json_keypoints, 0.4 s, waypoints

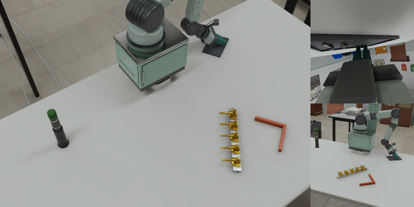R 28 418 21, 34 75 -57, -91 41 0, 9. Camera 962 -648 1276, -50 35 -79, 57 82 0
{"arm": {"points": [-12.8, 328.3, 90.0, 40.8, 412.1, 21.3, 14.7, 424.0, 21.4]}}

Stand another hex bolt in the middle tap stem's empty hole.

{"arm": {"points": [-11.7, 328.1, 102.3, 38.5, 413.3, 33.6, 20.0, 421.8, 33.6]}}
